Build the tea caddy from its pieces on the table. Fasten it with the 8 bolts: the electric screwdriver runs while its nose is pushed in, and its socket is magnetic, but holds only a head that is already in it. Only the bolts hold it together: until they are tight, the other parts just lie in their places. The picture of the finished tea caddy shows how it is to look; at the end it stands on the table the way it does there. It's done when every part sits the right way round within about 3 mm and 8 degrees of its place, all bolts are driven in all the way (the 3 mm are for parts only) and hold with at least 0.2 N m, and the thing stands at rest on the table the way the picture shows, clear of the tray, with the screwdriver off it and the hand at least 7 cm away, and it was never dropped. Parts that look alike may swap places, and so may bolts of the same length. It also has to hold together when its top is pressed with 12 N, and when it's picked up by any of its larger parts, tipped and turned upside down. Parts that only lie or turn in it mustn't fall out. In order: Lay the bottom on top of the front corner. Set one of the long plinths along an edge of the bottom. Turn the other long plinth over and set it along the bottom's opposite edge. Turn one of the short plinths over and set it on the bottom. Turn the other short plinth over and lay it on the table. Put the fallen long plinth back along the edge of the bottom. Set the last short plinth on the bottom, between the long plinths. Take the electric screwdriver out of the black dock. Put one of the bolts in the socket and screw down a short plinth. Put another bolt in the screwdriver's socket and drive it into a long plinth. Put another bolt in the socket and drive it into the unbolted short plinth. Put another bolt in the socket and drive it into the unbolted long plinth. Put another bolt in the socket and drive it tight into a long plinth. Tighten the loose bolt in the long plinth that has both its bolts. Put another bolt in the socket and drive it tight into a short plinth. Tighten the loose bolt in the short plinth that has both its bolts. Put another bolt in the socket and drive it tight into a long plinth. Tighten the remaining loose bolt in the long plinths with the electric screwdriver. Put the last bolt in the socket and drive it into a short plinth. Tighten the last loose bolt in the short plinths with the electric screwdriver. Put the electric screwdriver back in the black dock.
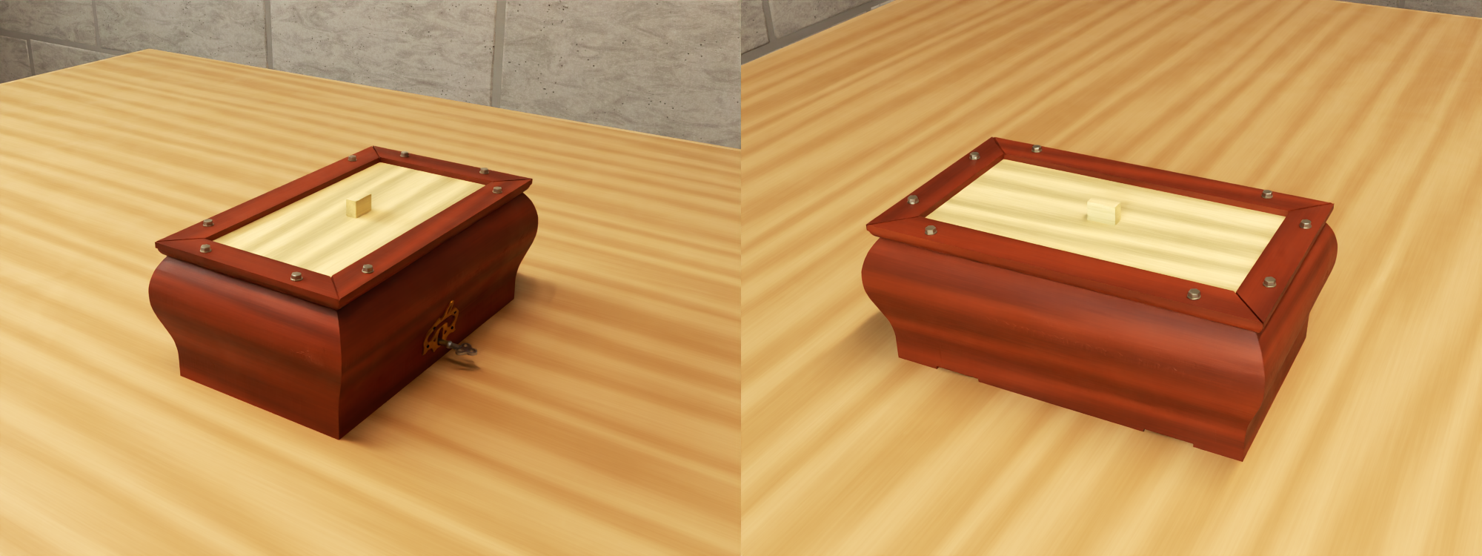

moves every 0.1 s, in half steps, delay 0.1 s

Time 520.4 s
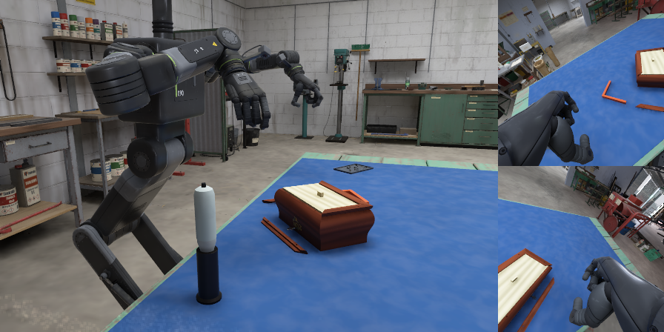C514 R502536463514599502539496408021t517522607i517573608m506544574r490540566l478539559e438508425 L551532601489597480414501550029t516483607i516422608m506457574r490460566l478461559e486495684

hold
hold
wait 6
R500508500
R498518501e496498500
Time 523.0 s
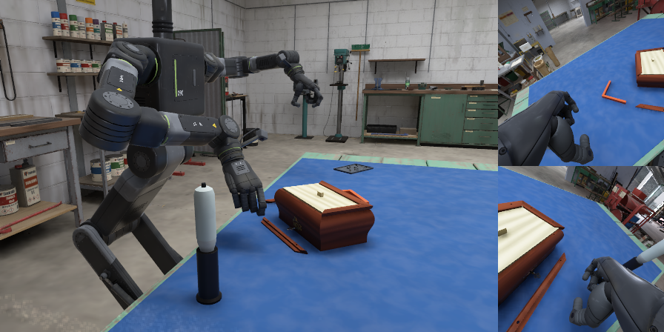C514 R500588464514599501538496408022t517522607i517573608m506544574r490540566l478539559e432525428 L551532601489597480414501550029t516483607i516422608m506457574r490460566l478461559e486495684

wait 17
R505504502
R515508505500502500500
R531516509
R548526514
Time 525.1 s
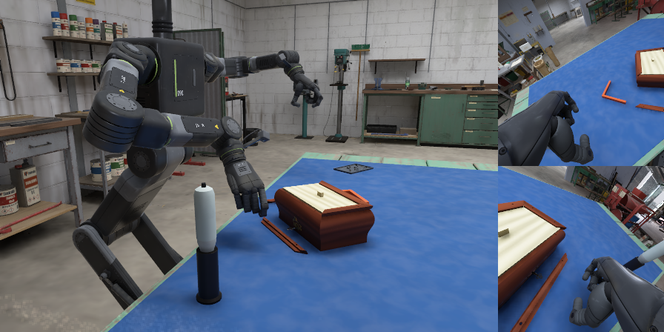C514 R503590465514599501537496407022t517522607i517573608m506544574r490540566l478539559e435526429 L551532601490598480414501550029t516483607i516422608m506457574r490460566l478461559e486495684

R561534519502500499500
R565538524
R559538525e553524533
R546534519
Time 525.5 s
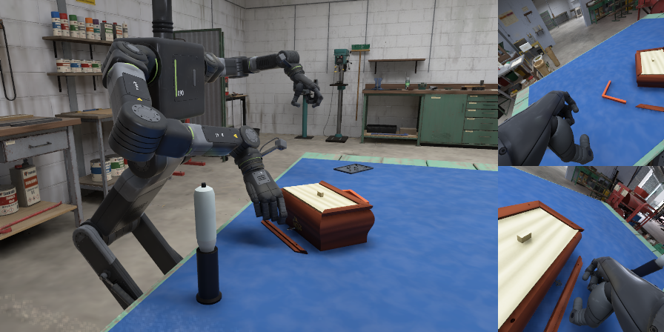C514 R516597470514599502537497407022t517522607i517573608m506544574r490540566l478539559e446532435 L551532601489598480414501550029t516483607i516422608m506457574r490460566l478461559e486495684

R532526511
R520522507
R510516503
R504510500
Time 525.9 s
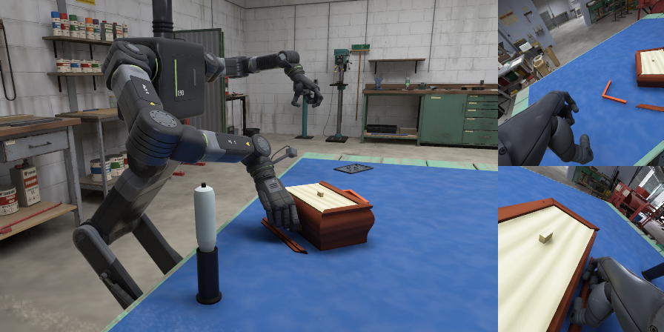C514 R521602472514599502537496407022t517522607i517573608m506544574r490540566l478539559e450535439 L551532601489597480414501550029t516483607i516422608m506457574r490460566l478461559e486495684

R502504499
hold
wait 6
R501500497
R501502497
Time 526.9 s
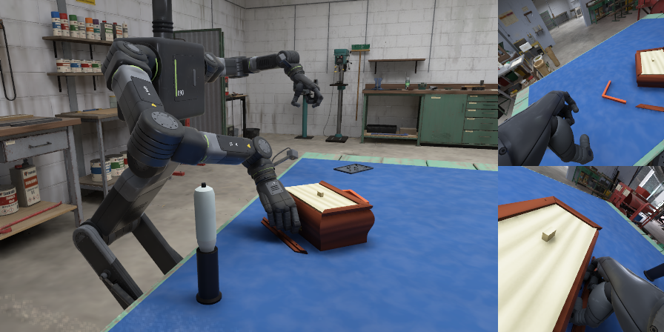C514 R521603472514599502537496407022t517522607i517573608m506544574r490540566l478539559e450535439 L551532601489597480414501550029t516483607i516422608m506457574r490460566l478461559e486495684

R501504497
R501506497
R499508498
R499510498
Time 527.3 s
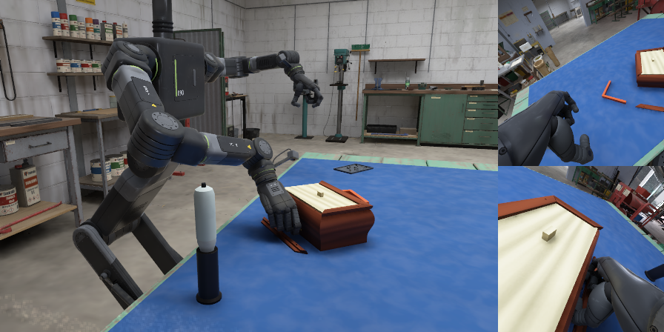C514 R522604471514599502537496407022t517522607i517573608m506544574r490540566l478539559e450536440 L551532601489597480414501550029t516483607i516422608m506457574r490460566l478461559e486495684

R499510498
R500508500
R498508501
R496510501
